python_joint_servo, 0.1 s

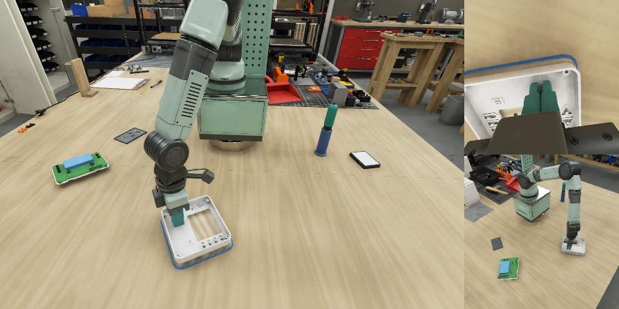R joints -4 60 -20 102 43 26 15, 469 -123 29, 0 0 -100, -88 -48 0, 6. Camera 887 24 534, -82 -2 -57, -4 100 2
arm.servo_j([-0.073, 1.052, -0.355, 1.773, 0.743, 0.453, 0.269])
arm.gripper.move(0.006)

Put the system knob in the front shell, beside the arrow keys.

arm.servo_j([-0.076, 1.051, -0.358, 1.771, 0.742, 0.457, 0.272])
arm.gripper.move(0.005)
